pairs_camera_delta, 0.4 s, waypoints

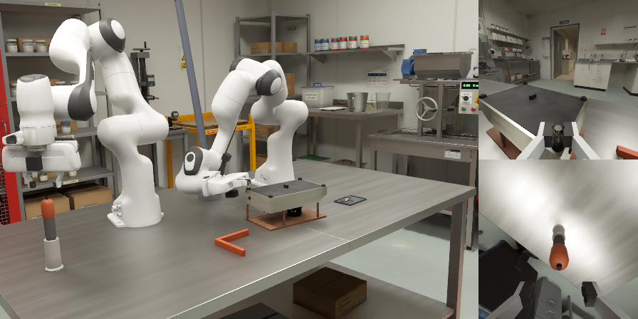R -525 64 1271, 3 98 19, 100 -1 -8, 55. L 24 80 1666, 88 -5 -47, -46 17 -87, 11. Camera 1297, -3 -98 -19

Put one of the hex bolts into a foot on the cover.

R: position x=+0 y=+0 z=+0 | L: position x=+1 y=+7 z=+2 rotation rx=+0.1 ry=+0.0 rz=+0.0 grip=-10
